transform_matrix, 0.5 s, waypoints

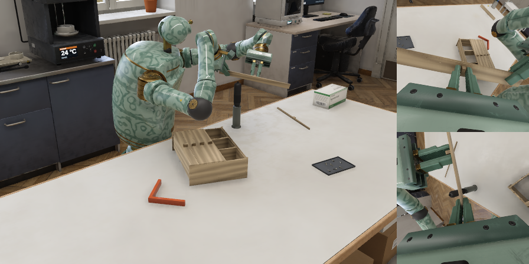R 443 -119 327, 36 55 -76, -10 -78 -62, 4. L 563 -103 312, -10 -79 -61, -98 -2 18, 14. Base. Camera 630 -1870 834, -16 90 -41, 98 18 0
right matrix: 0.929 -0.100 0.356 0.443 -0.294 -0.782 0.549 -0.119 0.224 -0.615 -0.756 0.327; gripper: 0.004
left matrix: 0.152 -0.983 -0.099 0.563 -0.619 -0.017 -0.785 -0.103 0.771 0.180 -0.611 0.312; gripper: 0.014
base: 0.000 0.000 0.000

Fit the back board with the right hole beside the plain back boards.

right matrix: 0.929 -0.099 0.357 0.443 -0.294 -0.782 0.549 -0.118 0.225 -0.615 -0.755 0.327; gripper: 0.026
left matrix: 0.149 -0.984 -0.097 0.563 -0.618 -0.016 -0.786 -0.103 0.772 0.177 -0.611 0.312; gripper: 0.000
